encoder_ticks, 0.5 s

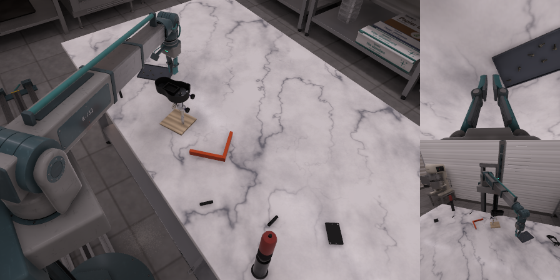R joints -39 80 175 175 0 -79 20, 670 504 53, 1 0 -100, -33 94 0, 10. Torso joints 691. Base. Camera 141 -568 972, 36 54 -76, 83 -56 0
1602,2958,175,175,2043,1145,2273,10,691,0,0,2048

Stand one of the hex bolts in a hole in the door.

1548,2952,181,181,2048,1144,2285,10,691,0,0,2048
